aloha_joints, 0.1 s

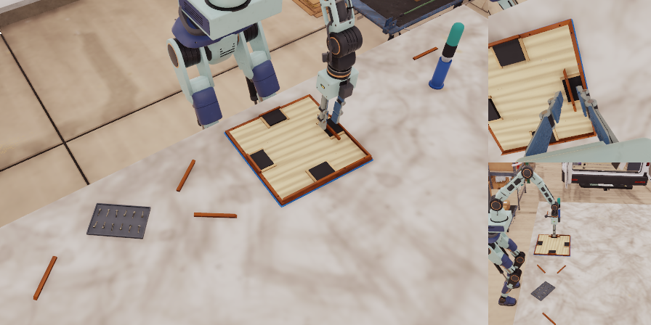R joints -10 42 -6 106 8 33 2, 503 43 55, -1 0 -100, 5 100 0, 35. Torso joints 355. Base. Camera 1209 -714 1099, -53 34 -78, 56 83 -1
[-0.174, 0.734, -0.106, 1.858, 0.133, 0.569, 0.031, 0.25, 0.355, 0.000, 0.000, 0.000]

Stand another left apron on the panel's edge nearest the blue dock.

[-0.170, 0.739, -0.104, 1.869, 0.139, 0.540, 0.031, 0.25, 0.355, 0.000, 0.000, 0.000]
